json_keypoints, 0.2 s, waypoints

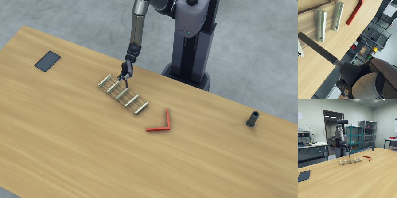R 572 -193 154, 76 -52 -39, 54 84 -7, 0, tips 13 40 101, 20 39 104, 4 32 98, -9 33 66. Base. Camera 1397 412 1552, -47 -24 -85, -44 90 -1
{"arm": {"points": [481.3, -130.4, 201.1, 566.6, -201.5, 154.7, 577.5, -184.8, 153.3], "thumb": [12.6, 39.6, 100.6], "index": [19.7, 38.9, 104.1], "middle": [4.2, 31.9, 98.4], "ring": [-8.8, 33.4, 66.0]}, "base": [0.0, 0.0, 0.000]}

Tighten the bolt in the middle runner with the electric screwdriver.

{"arm": {"points": [483.9, -133.3, 200.0, 569.0, -204.3, 152.9, 579.8, -187.5, 151.5], "thumb": [11.6, 57.3, 92.4], "index": [12.6, 20.2, 93.3], "middle": [3.4, 28.3, 96.0], "ring": [-8.8, 34.1, 55.3]}, "base": [24.1, -23.2, 0.000]}
